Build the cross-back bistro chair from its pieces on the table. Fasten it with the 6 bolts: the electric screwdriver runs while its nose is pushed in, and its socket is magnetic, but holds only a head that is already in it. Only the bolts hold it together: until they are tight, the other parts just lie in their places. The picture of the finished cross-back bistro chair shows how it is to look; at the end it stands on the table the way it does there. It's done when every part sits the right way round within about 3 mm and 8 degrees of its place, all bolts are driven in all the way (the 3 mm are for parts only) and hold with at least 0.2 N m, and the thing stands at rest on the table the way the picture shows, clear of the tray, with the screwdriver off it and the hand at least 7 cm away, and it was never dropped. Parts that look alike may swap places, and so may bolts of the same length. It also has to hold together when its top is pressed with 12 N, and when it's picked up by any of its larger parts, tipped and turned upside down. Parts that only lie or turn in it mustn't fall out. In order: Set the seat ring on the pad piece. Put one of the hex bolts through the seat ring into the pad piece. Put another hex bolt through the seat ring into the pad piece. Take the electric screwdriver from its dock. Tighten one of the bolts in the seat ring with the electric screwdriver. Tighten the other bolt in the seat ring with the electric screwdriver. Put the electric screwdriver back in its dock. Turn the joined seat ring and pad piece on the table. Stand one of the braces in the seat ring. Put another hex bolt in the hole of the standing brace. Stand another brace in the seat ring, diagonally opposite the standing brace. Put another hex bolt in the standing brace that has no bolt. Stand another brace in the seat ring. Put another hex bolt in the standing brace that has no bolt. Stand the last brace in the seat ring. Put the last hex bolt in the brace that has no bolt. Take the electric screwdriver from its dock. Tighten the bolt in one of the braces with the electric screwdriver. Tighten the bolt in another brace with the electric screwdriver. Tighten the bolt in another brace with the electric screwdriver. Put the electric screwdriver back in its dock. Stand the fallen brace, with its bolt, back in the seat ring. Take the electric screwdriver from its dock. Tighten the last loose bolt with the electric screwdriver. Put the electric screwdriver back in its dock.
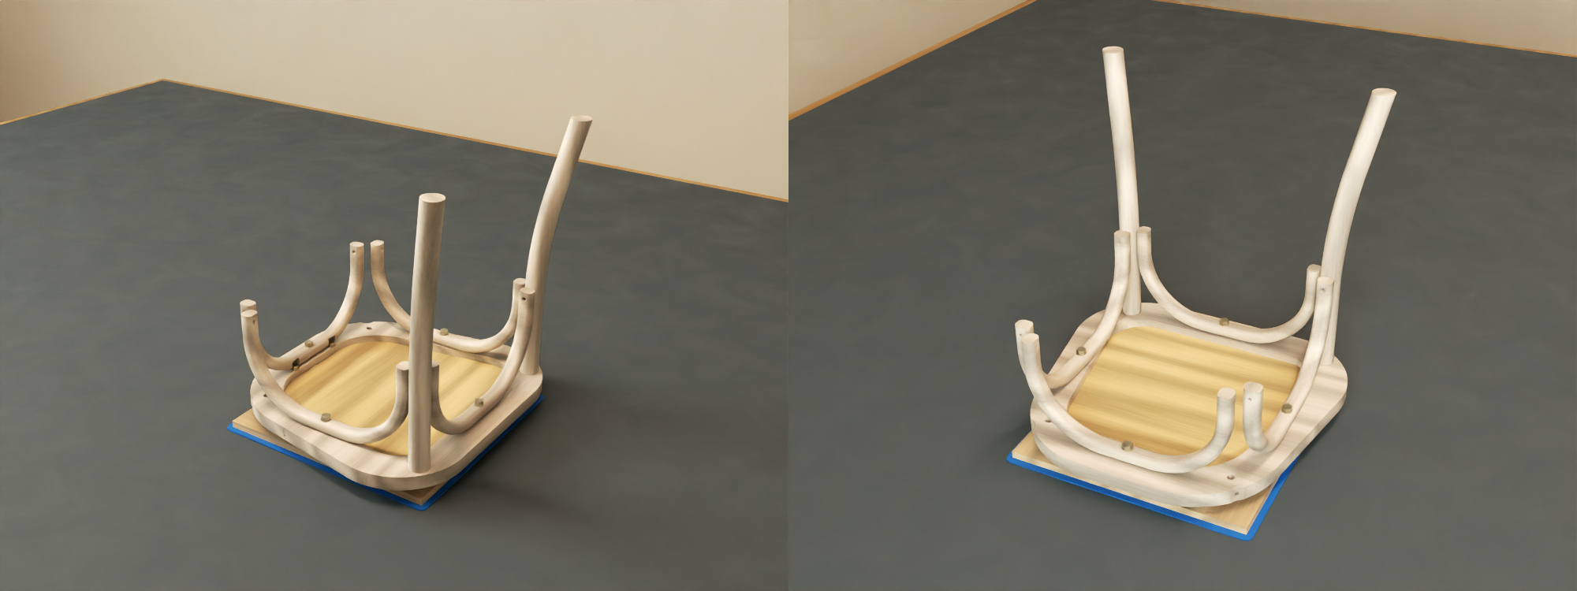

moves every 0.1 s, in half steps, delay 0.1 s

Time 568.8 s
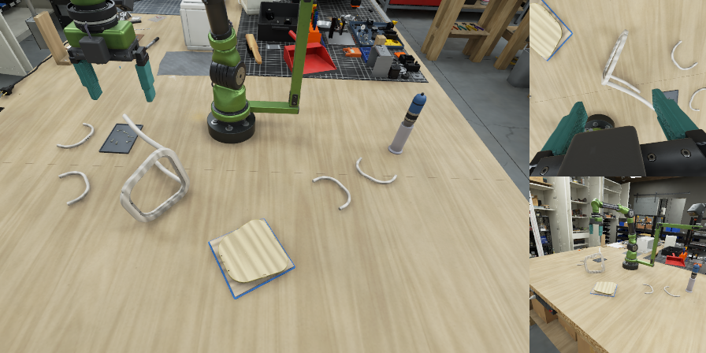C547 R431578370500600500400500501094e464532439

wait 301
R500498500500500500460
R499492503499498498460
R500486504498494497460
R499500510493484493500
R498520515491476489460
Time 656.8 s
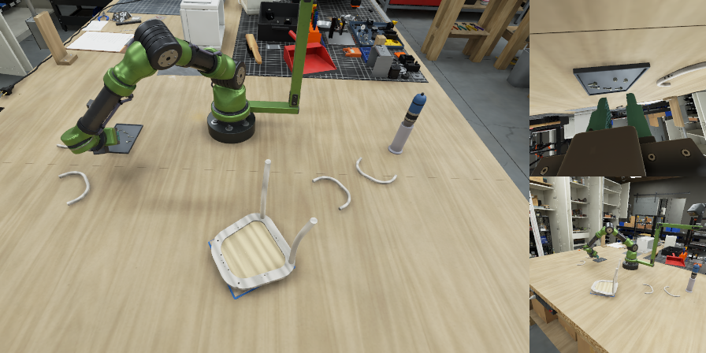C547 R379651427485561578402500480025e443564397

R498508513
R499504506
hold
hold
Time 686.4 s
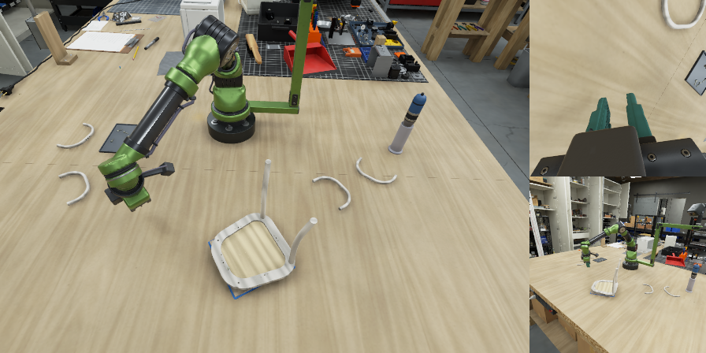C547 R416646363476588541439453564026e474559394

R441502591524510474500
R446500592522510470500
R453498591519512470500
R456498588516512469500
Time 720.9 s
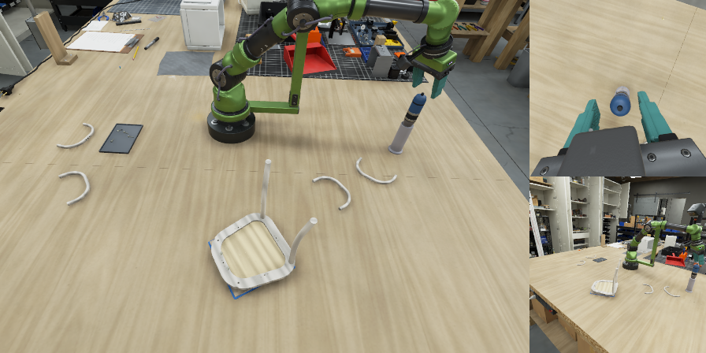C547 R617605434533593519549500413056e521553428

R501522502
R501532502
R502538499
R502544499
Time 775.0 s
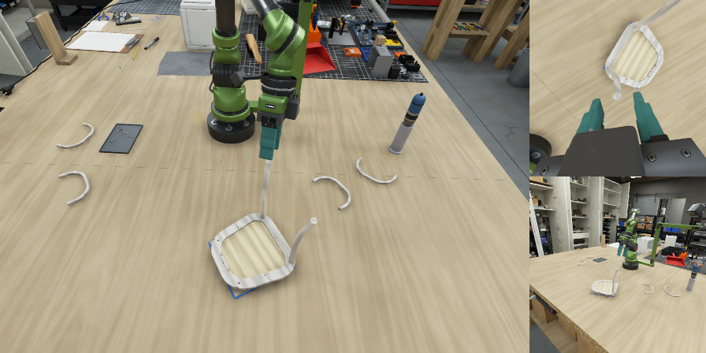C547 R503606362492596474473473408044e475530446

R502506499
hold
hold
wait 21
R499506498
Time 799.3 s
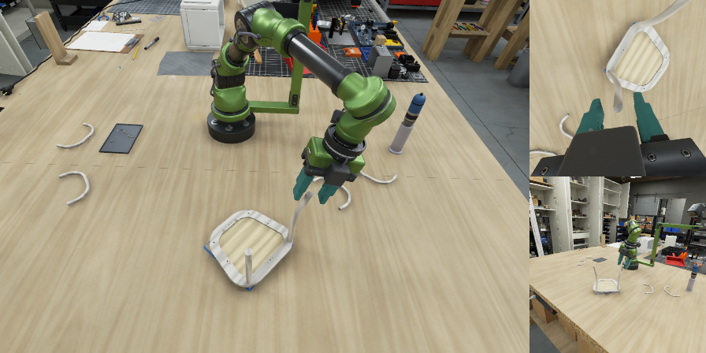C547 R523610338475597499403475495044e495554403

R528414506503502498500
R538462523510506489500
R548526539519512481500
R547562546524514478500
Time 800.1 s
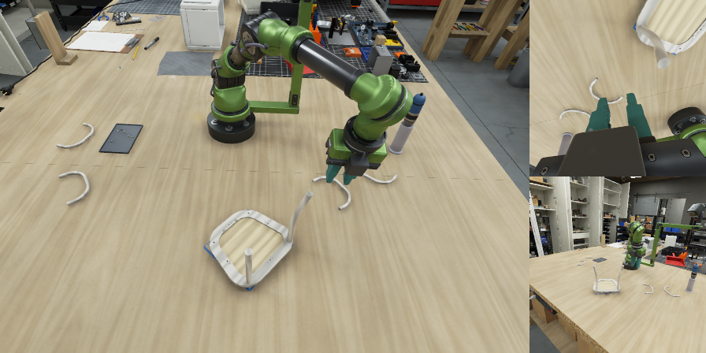C547 R540612351497597525400495506026e498558401

R546562544531514485500
R546558544532514487500e499536472
R545556543531512490500
R544556541532512492500
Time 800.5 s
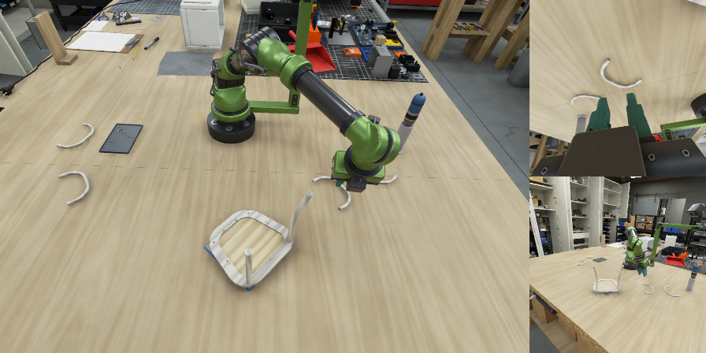C547 R550625360511588547401503517026e497564396

R541556540534512493500
R540558541532510494500
R539560544531508497500
R532560537524506497500
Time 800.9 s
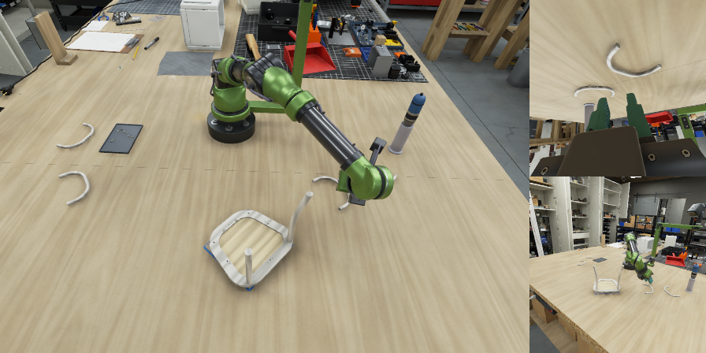C547 R559638370519573565403502525026e500575390

R520558525513504499500
R509548515
R502534511
R500520504500500500500
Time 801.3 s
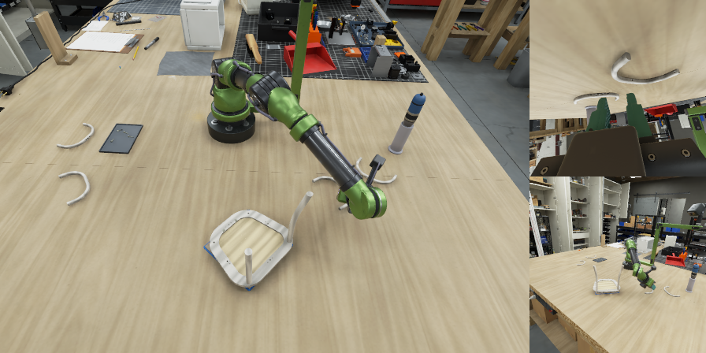C547 R563649375520567571404500528026e503583388

R500510500
hold
hold
R500500500
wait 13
R500502500
R501510502
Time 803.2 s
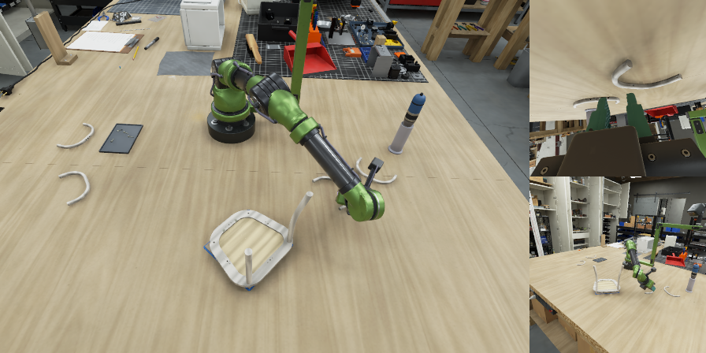C547 R563651375520567572404500528026e503584387

R501518506
R503522508
R503524508
R503520508
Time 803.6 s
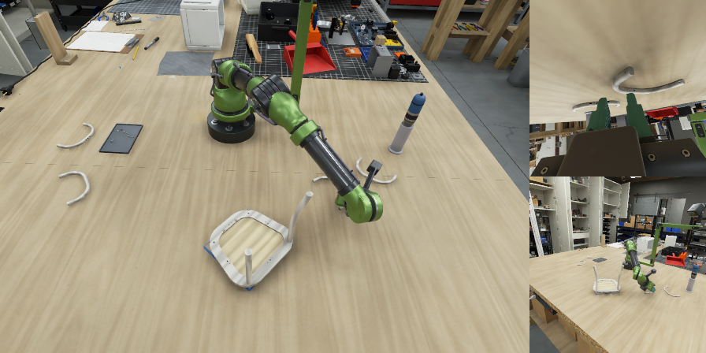C547 R564655376520567571404500528026e503586387

R503516505
R502510503
R501506502
hold
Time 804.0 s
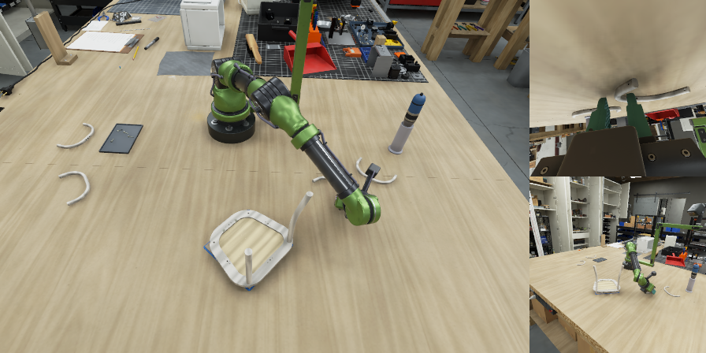C547 R564658377520567572404500528026e504587387

hold
R499500498499502498474
hold
R500498500500500500500
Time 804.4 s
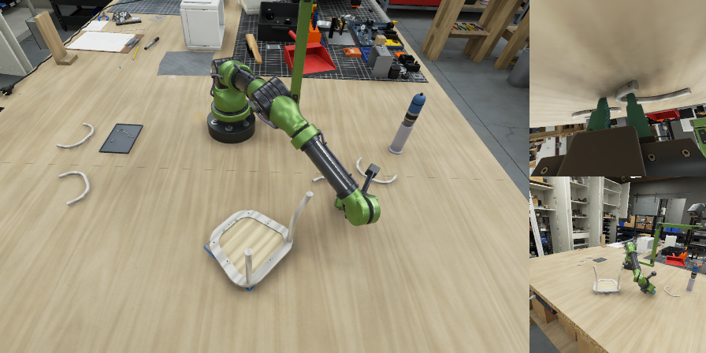C547 R564659377521567571404500528026e503587387

hold
hold
hold
hold
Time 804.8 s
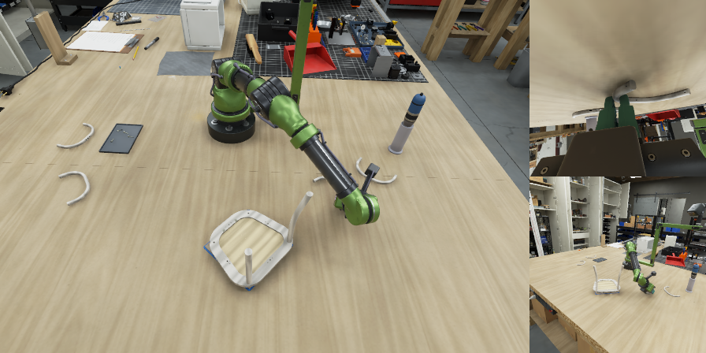C547 R564658377521567571404500528008e503586387

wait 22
R500498500
R500484500
R500466500
R499440498499500498500
R496420498498500497500
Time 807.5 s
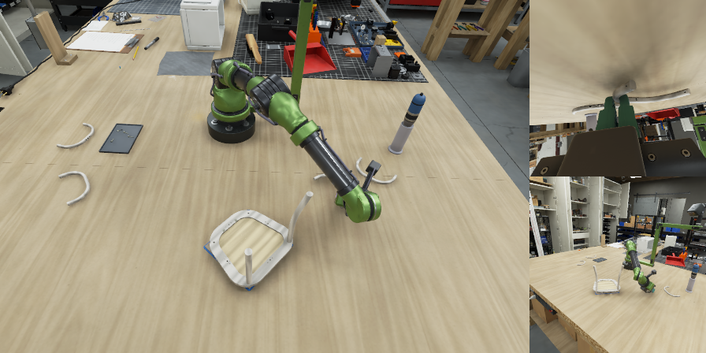C547 R564655377521567571404500528008e503584387

R492404495496498493500
R490398495492498491500
R489396493491498489500e468442520
R488398491491498489500
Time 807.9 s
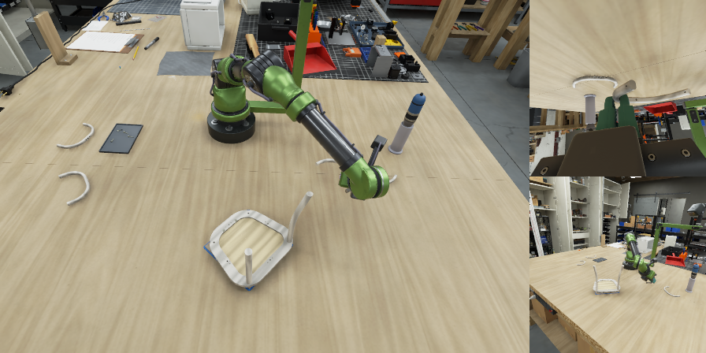C547 R563635376524569568404506527008e499572391

R485398488488498489500
R485398488486496485500
R481404488482494483500
R475412487477494479500
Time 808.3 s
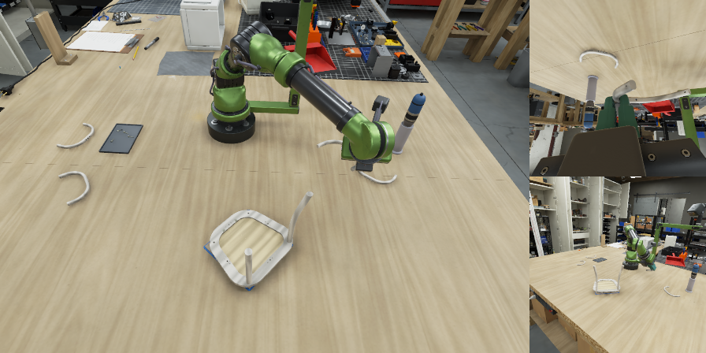C547 R560613374530572562405518525008e492561396

R474432485475494478500
R476452484473494479500
R476472484470492481500
R475484483470492481500
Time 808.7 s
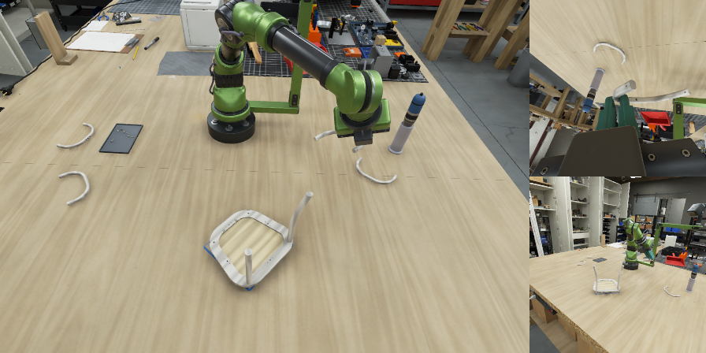C547 R554597371539578550408536515008e484550404

R475492483468492482500
R478498483467492485500
R478500483467490488500
R475500483467490488500
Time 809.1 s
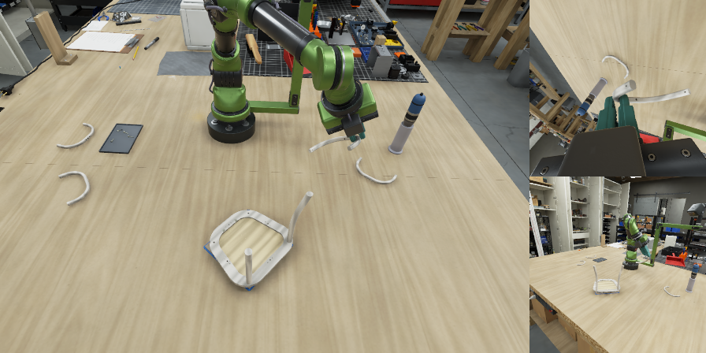C547 R549595367547582533413550499008e477543412

R472500482466492491500
R471500480465492493500
R472500482465490493500
R472500482466490495500
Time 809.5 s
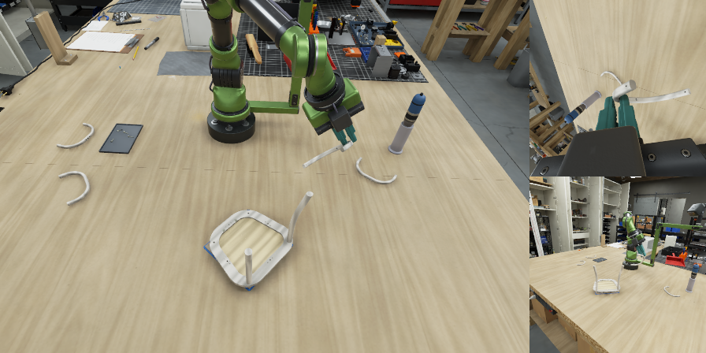C547 R543595363551585514418553479008e473538421

R471500480466490498500
R471500480464490499500
R472500482463490502500
R472500482464490503500
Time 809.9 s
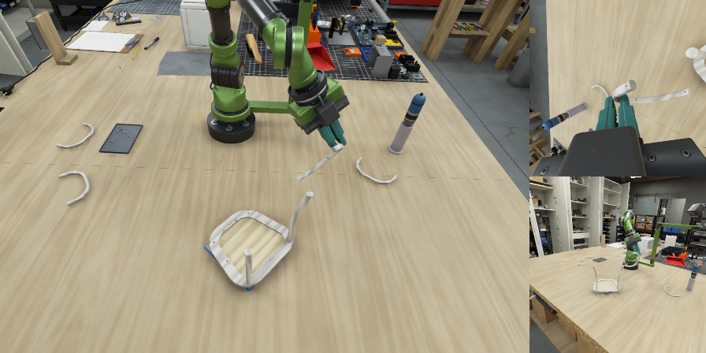C547 R537596359553584496422547459008e471534429

R471498483465490505500
R470498481465492508500
R470498481465492508500
R471498483466492509500
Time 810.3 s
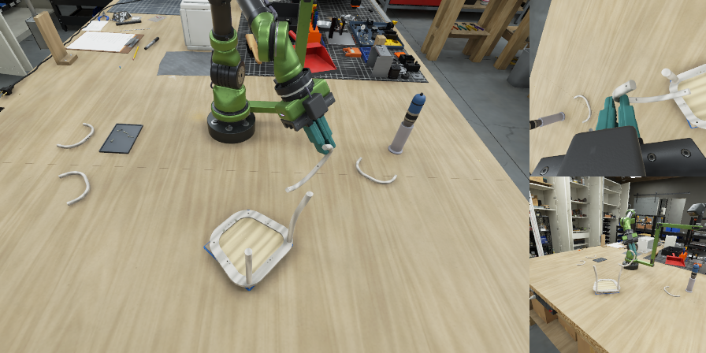C547 R531595355551583477424531442008e471532438

R471498483465492512500
R471498483466492514500
R471496483467492516500
R470498481468494517500
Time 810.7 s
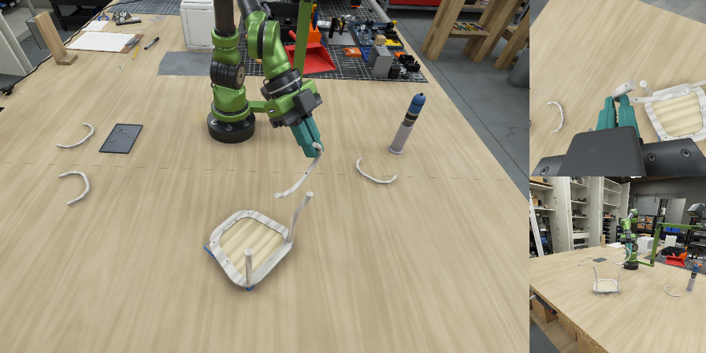C547 R525595351547578459427508432008e473530446

R468502482469494519500
R469506484469494519500
R470518486470496521500
R472532485472496522500
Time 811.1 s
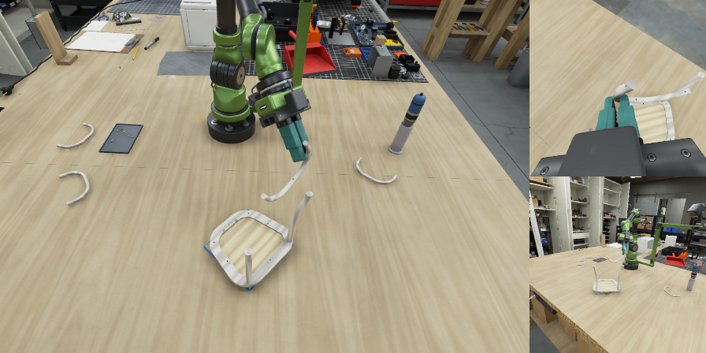C547 R518595348539573443431482430008e475530451

R471552483473496524500
R469568484474496523500
R474578488479498520500
R475580490484500517500e464508435
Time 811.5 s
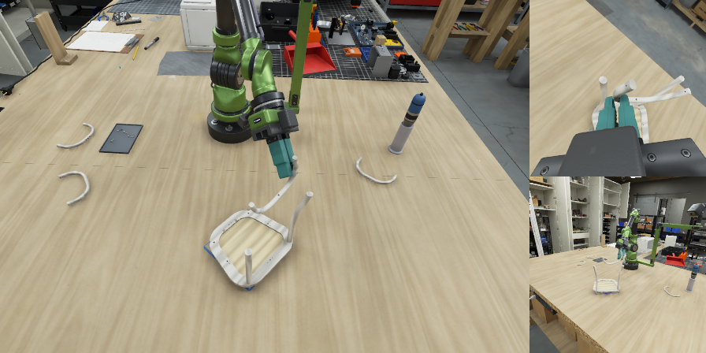C547 R512606344530565430439457434008e474530449

R477586493488498515500
R479594492487500513500
R487600494489498512500
R488600491491500512500
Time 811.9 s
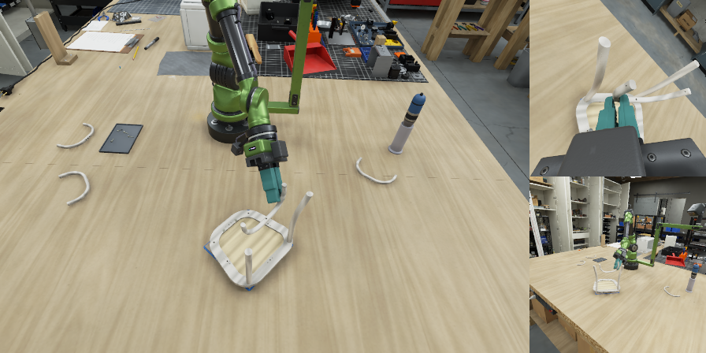C547 R507625342523560424445443439008e465534431

R491590489491500512500
R497576488492500510500
R506556487
R514534484
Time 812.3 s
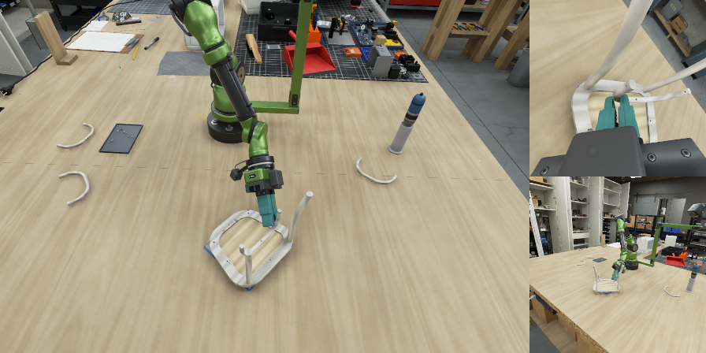C547 R505645340519557420450435442008e460546409

R516516488
R511506491
R505504497
hold
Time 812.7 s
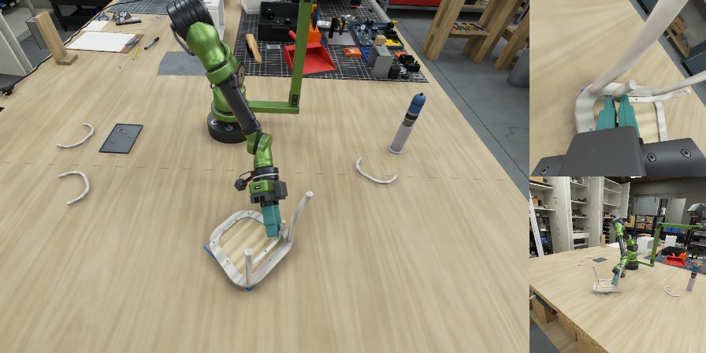C547 R508650337518557420450435443008e462551403

hold
hold
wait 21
R501500497
R503502493498500501500
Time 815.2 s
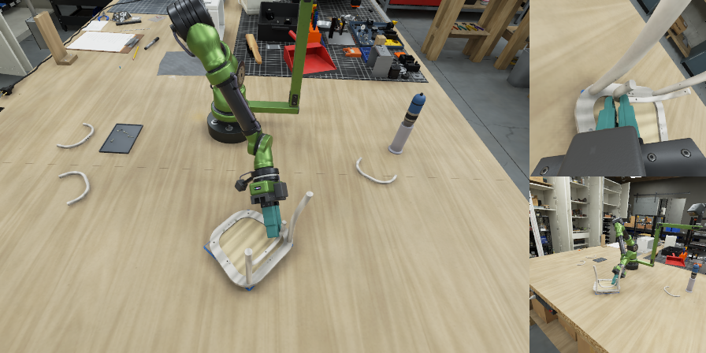C547 R508650337518557420450435443008e462551402

R508504490
R511504488
R511504488
R508502490
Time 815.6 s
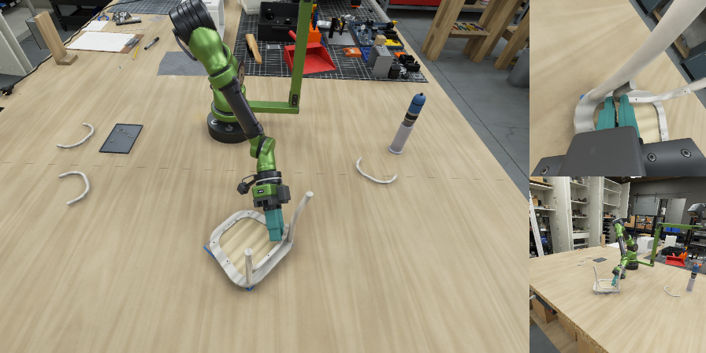C547 R510651335518556419451434443008e463553401

R504502495
R502504499
R500504500
R500504500
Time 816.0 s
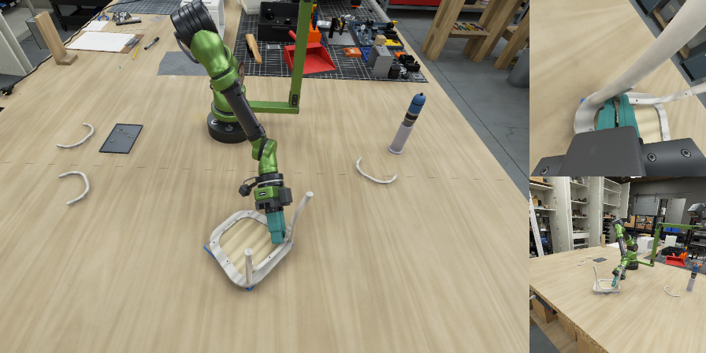C547 R511652334518556419451434443008e464554400

R500504500
R500504500
R500504500
hold
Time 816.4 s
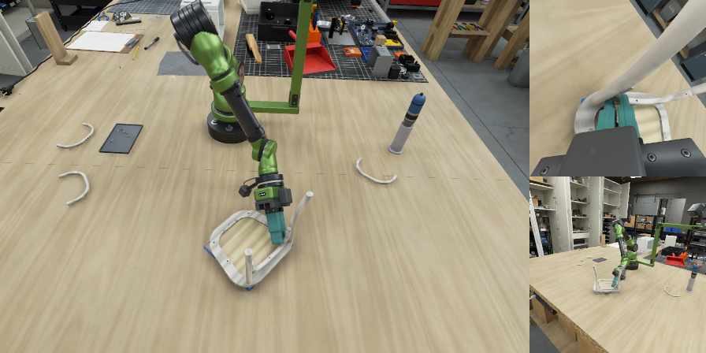C547 R511652334518556419451434444008e464554399

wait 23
R500502500
R500500500
R500498500502496499500e488500503
R500496500501492497500
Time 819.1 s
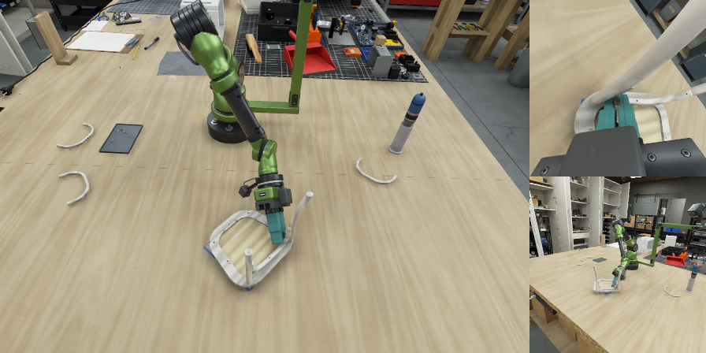C547 R511652334518556419451434443008e464554399

R500496500501494497500
hold
R500502500
R500504500
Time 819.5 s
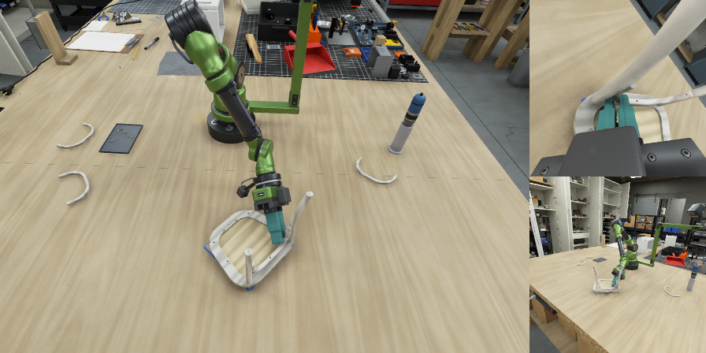C547 R511651334522556420452435441008e461554400

R501504502
R500504500
hold
hold
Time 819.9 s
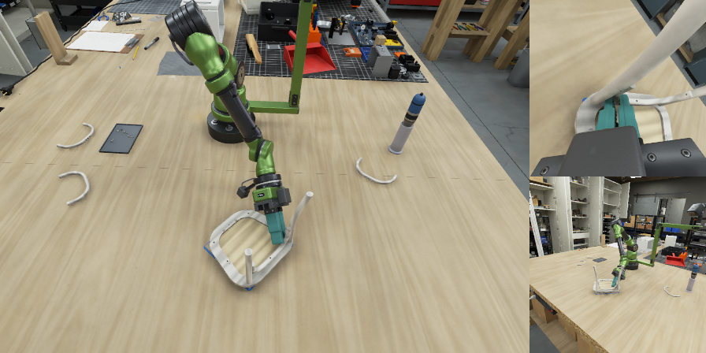C547 R511652334522556420452435441008e461555399

R500500500
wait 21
R500500500500498500500
R500498500500498500514
R500498500500500500506
hold
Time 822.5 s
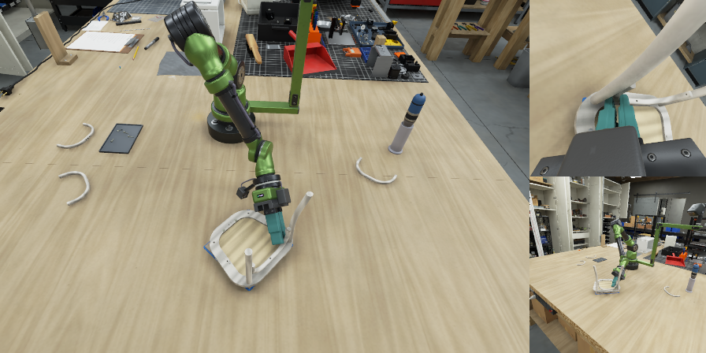C547 R511652334522556420452435441008e461555399

hold
hold
hold
hold
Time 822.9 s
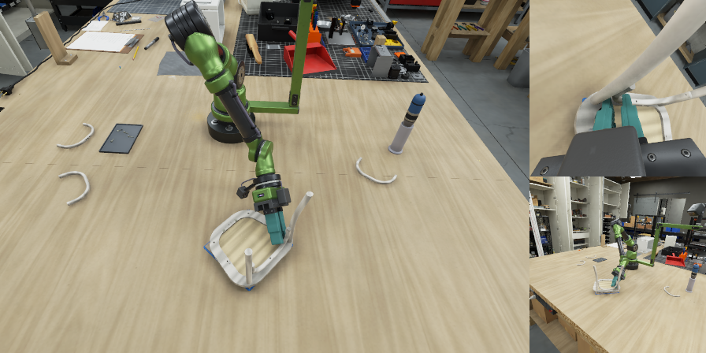C547 R511652334522556420452435441014e461555399

R498500501
R497502502
R496502505
R493500507
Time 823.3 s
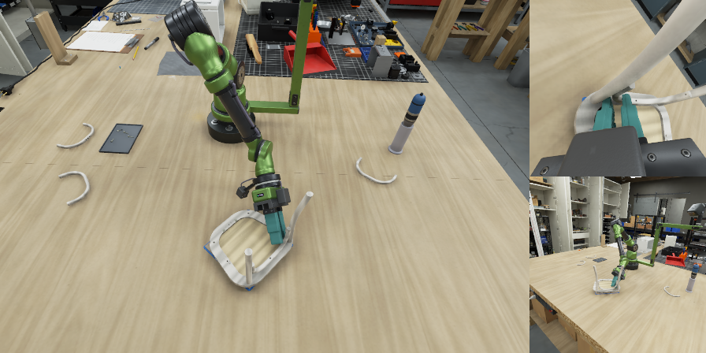C547 R511652334522556420452435441014e460555399

R491498508
R491500508
R493502507
hold
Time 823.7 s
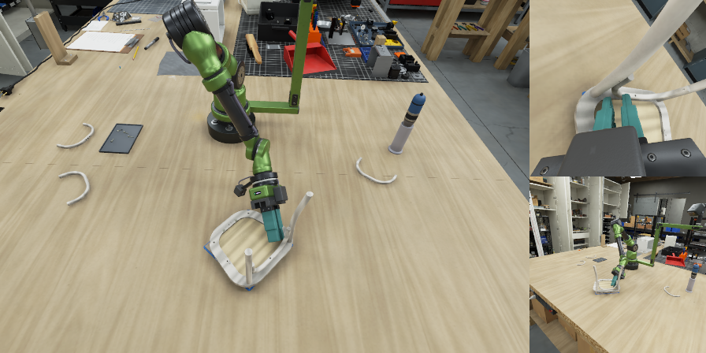C547 R509652336522556420452435441014e459554400

hold
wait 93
R498498501
R491492508
R480484517500502500512
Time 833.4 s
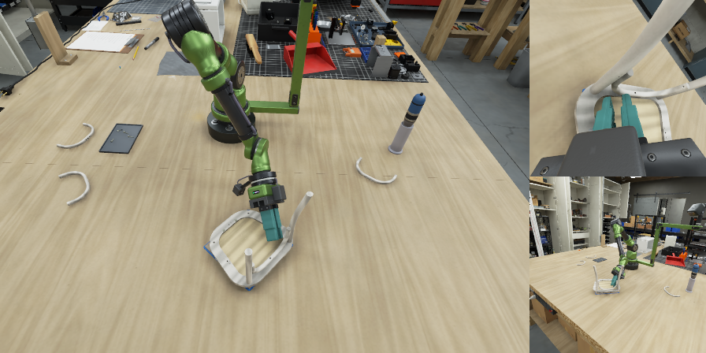C547 R508652337522556420452435441014e459554400

R464468529508508497500
R450458538516518492500
R439460542523524491500e504438589
R433470544524528490500
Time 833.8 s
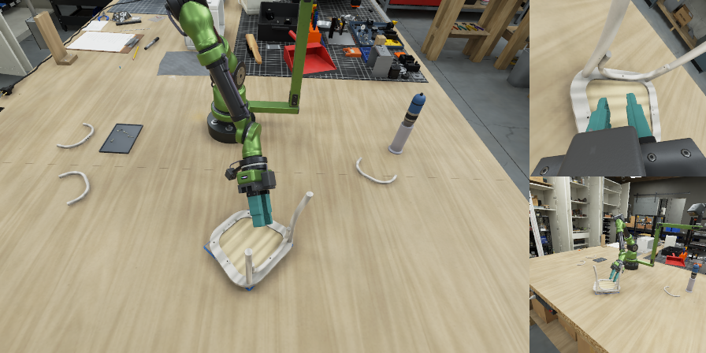C547 R499645343517562423445441441026e458545411

R430480543523528488500
R428488540521528489500
R427490538521530489500
R428492535523530488500
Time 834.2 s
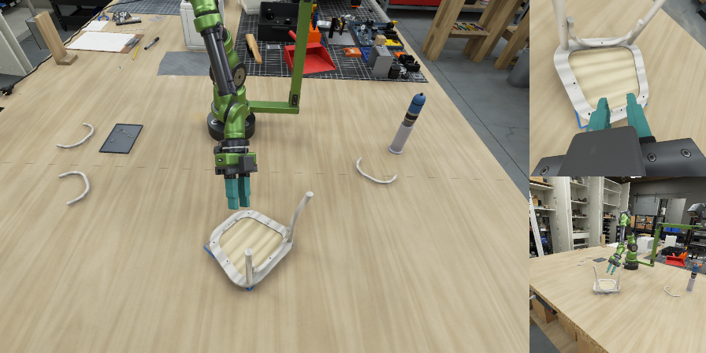C547 R484641352507573432428456445026e461535429

R427498534523528488500
R428502533521528489500
R442502529515524491500
R455500523511520491500
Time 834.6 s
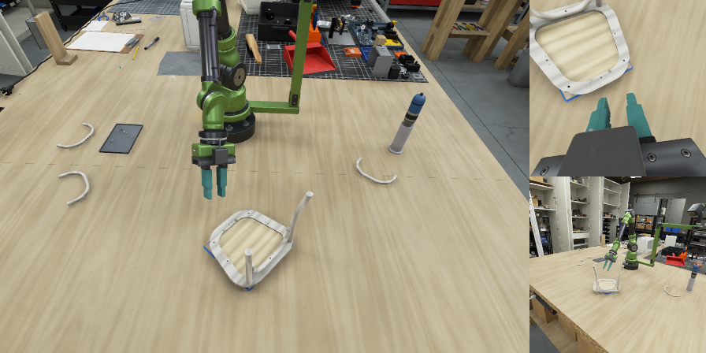C547 R469640360501583444415471456026e466532439

R457502522512518493500
R453502522515520491500
R442502531517526489500
R433504537519530488500
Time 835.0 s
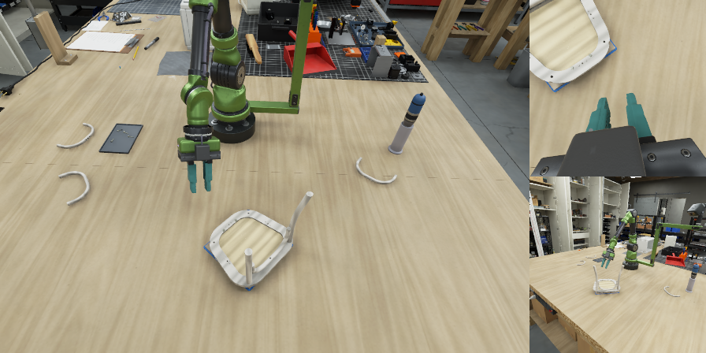C547 R459640365499588452407482468026e469531442

R435504536519532488500
R438504536520532487500e497502492
R441502534518530487500
R447502533518530487500
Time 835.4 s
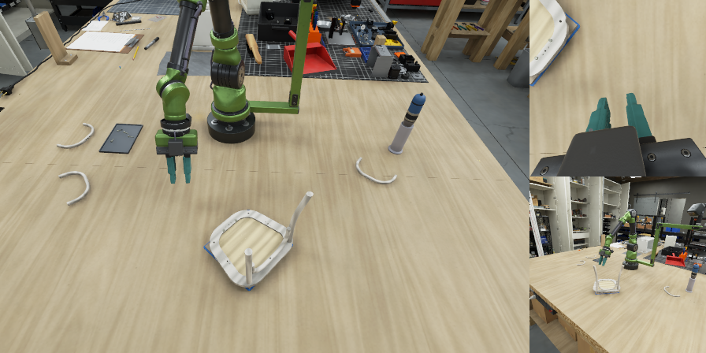C547 R445641373499594466401494489026e468531442

R446500534518532487500
R448500534518530487500
R451502535517530485500
R453504534517532485500
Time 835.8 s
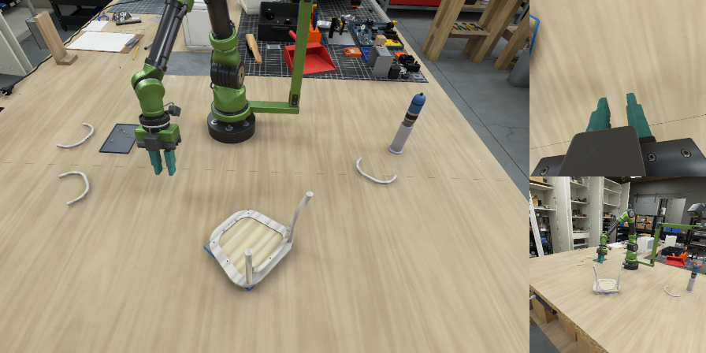C547 R434641380502598478401505512026e466532440

R455502533517532485500
R456502535515530486500
R458502535515530486500
R460500534517530485500
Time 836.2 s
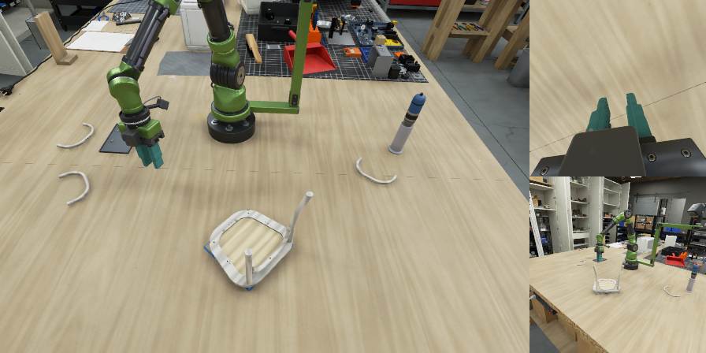C547 R424642388510599489408513536026e462533435

R460498534517530485500
R462498538517530485500
R465500538517532485500
R468500539514532484500
